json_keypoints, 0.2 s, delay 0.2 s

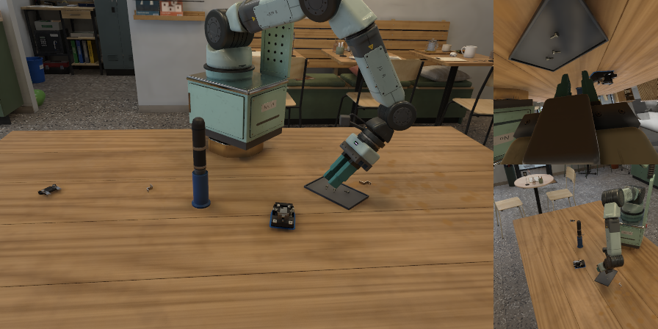R 87 409 58, 47 -41 -78, 65 76 -1, 24. Camera 868 742 508, -70 -56 -45, -63 77 3
{"arm": {"points": [31.1, 458.2, 152.2, 72.8, 391.9, 58.6, 101.7, 425.3, 58.3]}}

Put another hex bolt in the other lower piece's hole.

{"arm": {"points": [-23.0, 423.6, 132.2, 62.0, 383.7, 54.2, 70.4, 427.1, 53.8]}}
